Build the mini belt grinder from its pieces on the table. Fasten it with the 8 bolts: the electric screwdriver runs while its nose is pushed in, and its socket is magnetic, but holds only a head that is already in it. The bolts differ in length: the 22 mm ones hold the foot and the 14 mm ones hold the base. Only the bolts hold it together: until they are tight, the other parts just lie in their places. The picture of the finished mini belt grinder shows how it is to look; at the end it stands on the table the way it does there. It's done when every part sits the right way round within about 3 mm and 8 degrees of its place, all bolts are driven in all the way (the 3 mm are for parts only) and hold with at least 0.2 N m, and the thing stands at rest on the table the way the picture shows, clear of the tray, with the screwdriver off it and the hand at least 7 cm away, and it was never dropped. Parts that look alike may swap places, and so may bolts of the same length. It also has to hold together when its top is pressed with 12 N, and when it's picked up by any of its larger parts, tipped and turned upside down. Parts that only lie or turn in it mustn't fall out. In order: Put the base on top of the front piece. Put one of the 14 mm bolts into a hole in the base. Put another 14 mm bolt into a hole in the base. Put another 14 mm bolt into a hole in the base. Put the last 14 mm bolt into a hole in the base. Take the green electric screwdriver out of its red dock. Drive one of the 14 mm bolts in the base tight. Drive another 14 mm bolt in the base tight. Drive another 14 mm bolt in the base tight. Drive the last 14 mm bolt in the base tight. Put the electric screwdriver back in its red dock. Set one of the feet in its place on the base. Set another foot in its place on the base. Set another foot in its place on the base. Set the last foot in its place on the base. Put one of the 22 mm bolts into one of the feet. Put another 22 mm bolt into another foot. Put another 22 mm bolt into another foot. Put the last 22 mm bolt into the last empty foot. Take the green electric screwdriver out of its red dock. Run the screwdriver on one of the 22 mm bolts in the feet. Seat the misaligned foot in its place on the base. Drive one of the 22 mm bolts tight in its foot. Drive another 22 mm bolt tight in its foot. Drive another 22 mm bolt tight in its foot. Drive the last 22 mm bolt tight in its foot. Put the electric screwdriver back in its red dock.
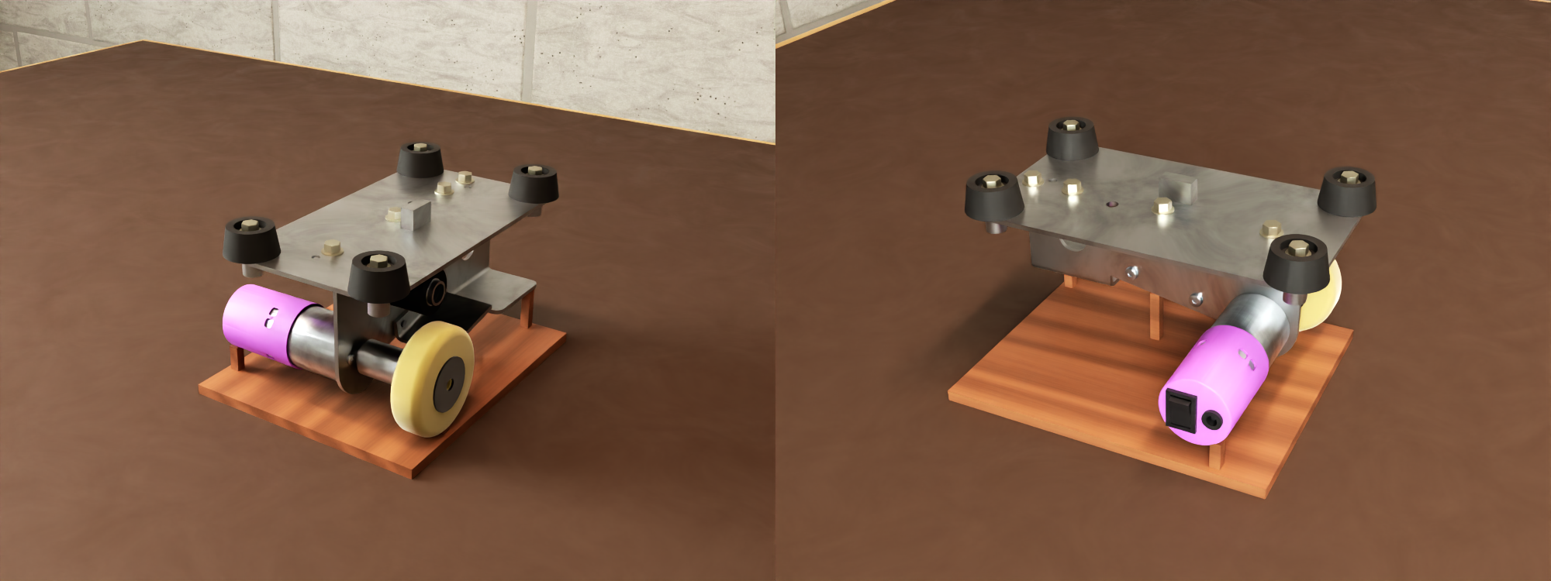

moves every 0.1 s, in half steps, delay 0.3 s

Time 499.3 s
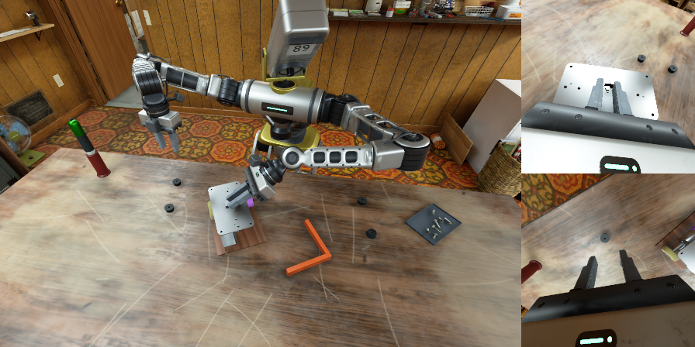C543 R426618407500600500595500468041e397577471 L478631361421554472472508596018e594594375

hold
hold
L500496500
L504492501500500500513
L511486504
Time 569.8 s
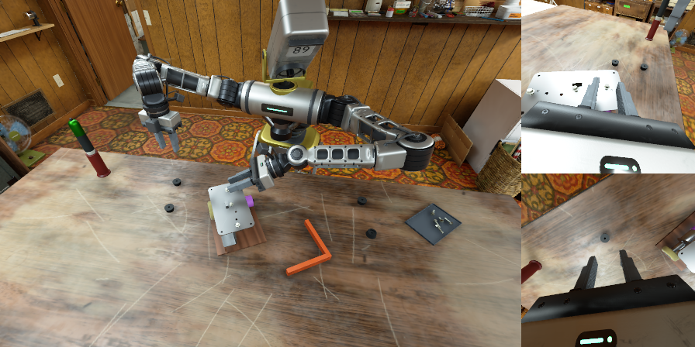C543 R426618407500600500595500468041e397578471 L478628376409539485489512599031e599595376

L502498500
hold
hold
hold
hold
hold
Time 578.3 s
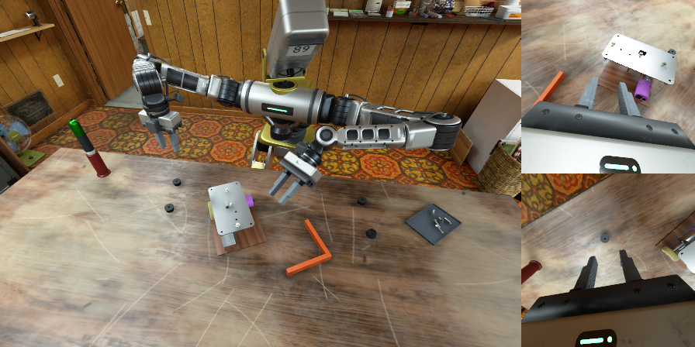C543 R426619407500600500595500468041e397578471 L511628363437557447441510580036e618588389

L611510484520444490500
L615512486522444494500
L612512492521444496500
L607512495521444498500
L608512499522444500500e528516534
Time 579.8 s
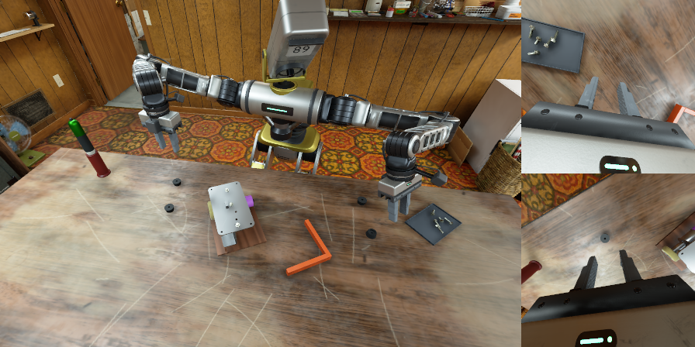C543 R426619407500600500595500468041e397578471 L601639357521594475418503443036e641604418

L590518520507448518500
L589522526506446520500
L584522529504448519500
L566522528503458515500e505504538
L545520521502470511500
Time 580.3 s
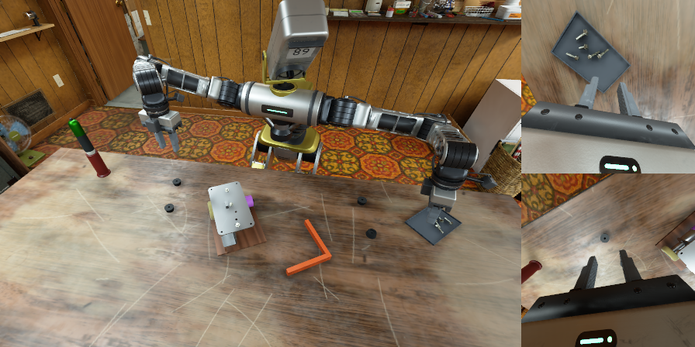C543 R426618407500600500595500468041e397579471 L624643361514599494452501412036e644612429

L528518514501482504500
L515514507500490502500
hold
L500500500
hold
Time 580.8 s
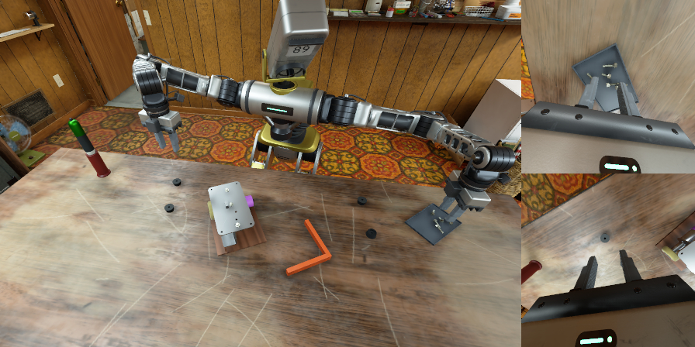C543 R426618407500600500595500468041e397578471 L642649368500600500488500401036e645614437

hold
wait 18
L500500500500500500494
L500504500
L500510500
L500516502
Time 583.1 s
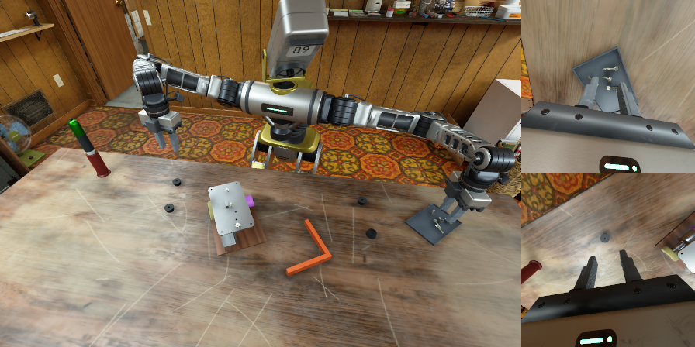C543 R426618407500600500595500468041e397578471 L643650368500600500491500400036e645614438

L500522502
L502522500
L502520500500498500500
L502516500
L500514500
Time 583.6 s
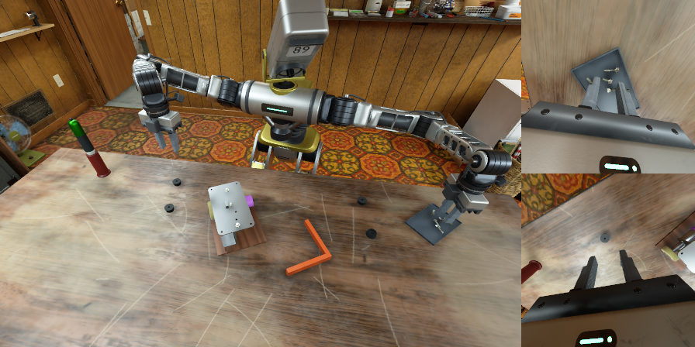C543 R426618407500600500595500468041e397578471 L643653368500600500491500400030e645614439

L500510500
L500506500
L500504500
hold
hold
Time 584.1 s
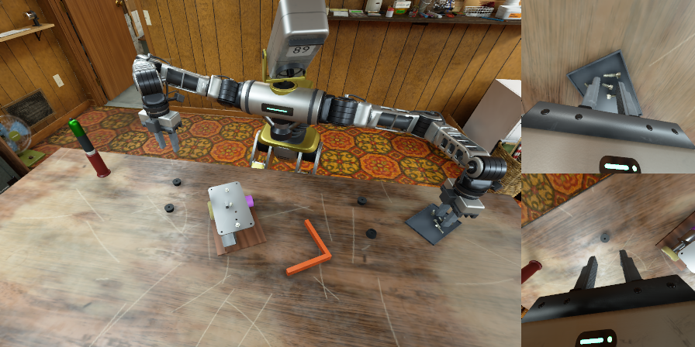C543 R426618407500600500595500468041e397578471 L643657368500600500491500400030e645614440

L500498500500500500471
hold
L500500500
hold
hold
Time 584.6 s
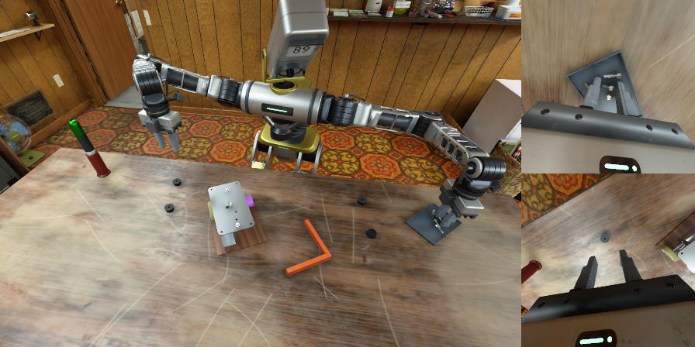C543 R426618407500600500595500468041e397578471 L643658368500600500491500400027e645614440

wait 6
L500496500
L500490500
L498484500
L490480498
L479480494
L462486488
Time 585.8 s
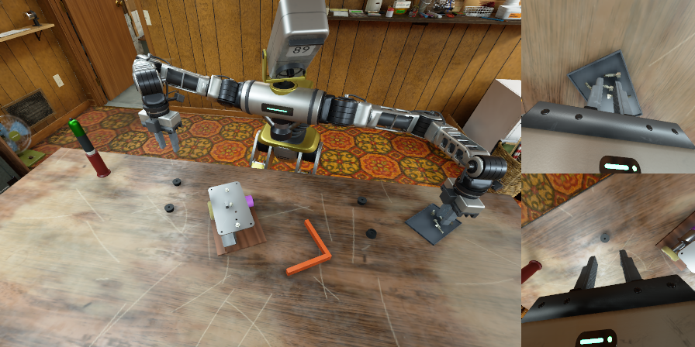C543 R426618407500600500595500468041e397578471 L643657368500600500491500400019e645614440

L449494488
L443502489
L449510492
L465516493
L480518496
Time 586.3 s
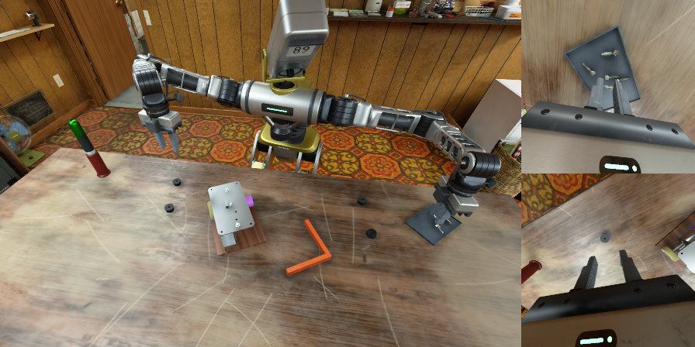C543 R426618407500600500595500468041e397578471 L634653366500600500491500400019e645613436

L492518498
L498514500
L500508500
L500504500
hold
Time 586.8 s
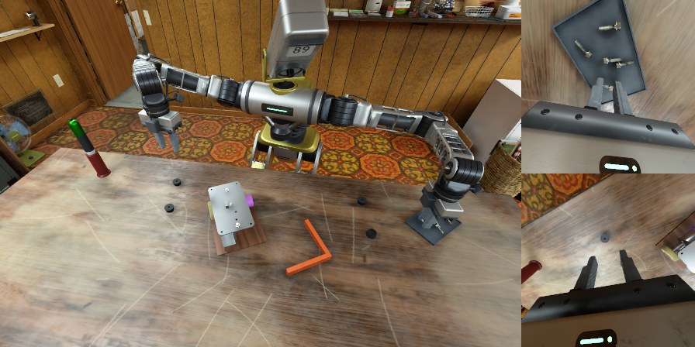C543 R426618407500600500595500468041e397578471 L627657365500600500491500400019e645611434

hold
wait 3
L500500500500500500514
L500500500500500500508
hold
hold
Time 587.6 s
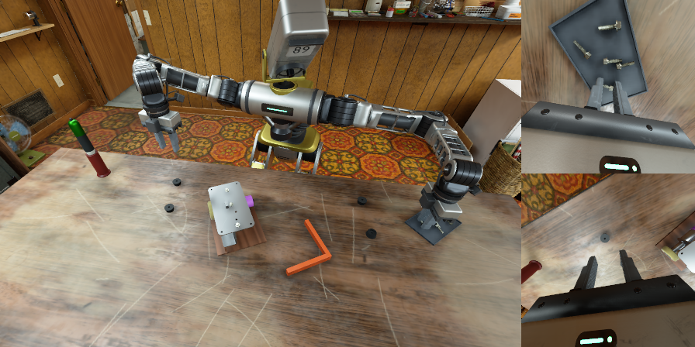C543 R426618407500600500595500468041e397578471 L627658365500600500491500400019e645611434

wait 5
L500496500
L500492500500500500509
L500480500
L498468500
L498468500
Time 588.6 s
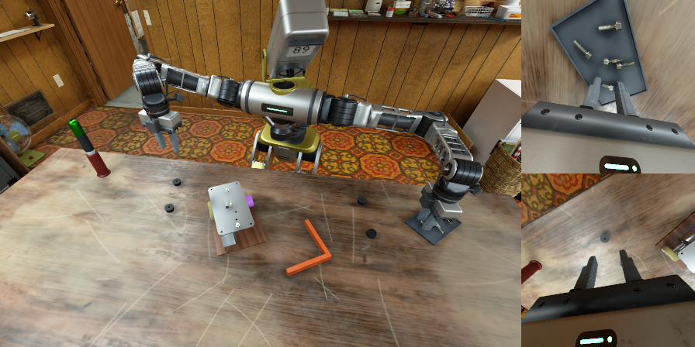C543 R426618407500600500595500468041e397578471 L627657365500600500491500400027e645611434

L500476500
L502486500
hold
hold
hold
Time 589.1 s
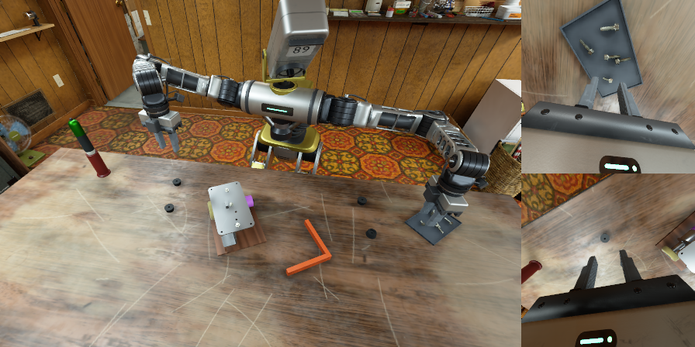C543 R426618407500600500595500468041e397578471 L627650365500600500491500400036e645611433

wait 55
L500500500500506500500
L498498498502514502500
L498498498501528504482e499504494
L498496498503546507500
L496494497504560509500
L497494495504566511500
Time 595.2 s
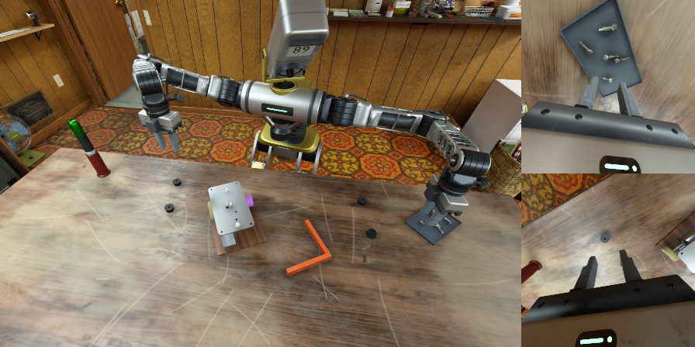C543 R426618407500600500595500468041e397578471 L627650365499600500487500401036e645611433

L497496495506570509500
L497496495508576510500
L497496493509578508500
L497496493511578506500
L499496496511578504500
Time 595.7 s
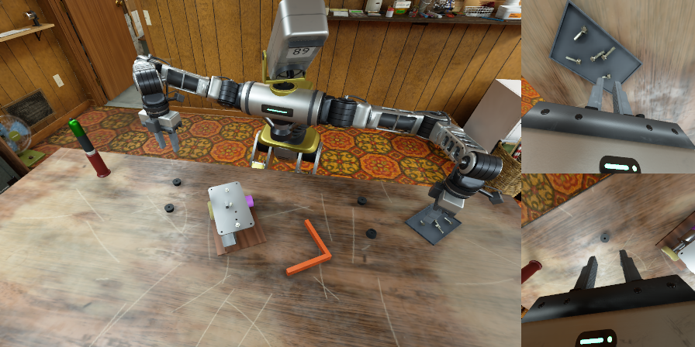C543 R426618407500600500595500468041e397578471 L627649364493600505443500418018e644609430

L501496496511574504500
L501500496510566502500
L499506494508556502500
L501510496506542501500
L502510498504526499500
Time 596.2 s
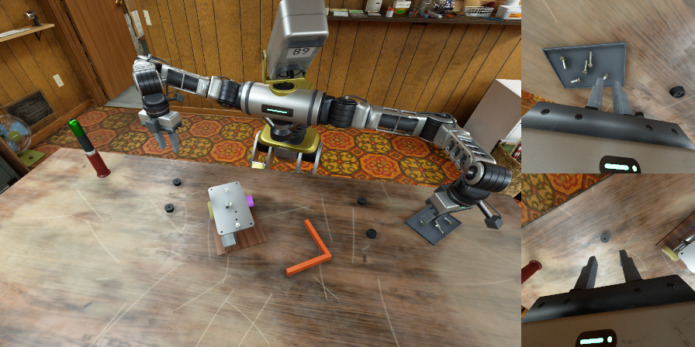C543 R426618407500600500595500468041e397578471 L626648362496598519403501476018e642606421

L502508500502512498500
hold
hold
hold
hold
